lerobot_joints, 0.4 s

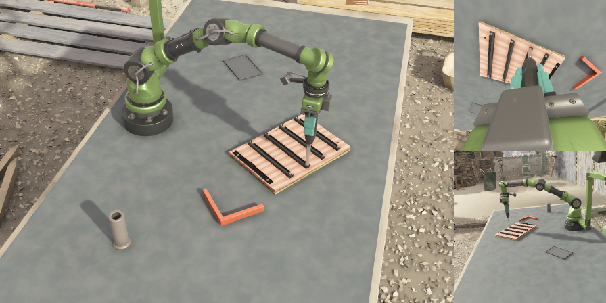R joints -1 54 -30 43 -10 108 -50, 557 -103 174, -2 2 -100, -7 -100 -1, 30. Camera 716 -1380 1203, -23 71 -66, 96 29 -2
{"j1.pos": -0.6, "j2.pos": 53.7, "j3.pos": -30.5, "j4.pos": 43.2, "j5.pos": -9.9, "j6.pos": 107.6, "j7.pos": -50.4, "grip.pos": 32}

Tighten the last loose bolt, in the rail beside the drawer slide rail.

{"j1.pos": -1.5, "j2.pos": 52.4, "j3.pos": -30.7, "j4.pos": 45.5, "j5.pos": -9.5, "j6.pos": 105.6, "j7.pos": -49.5, "grip.pos": 0}
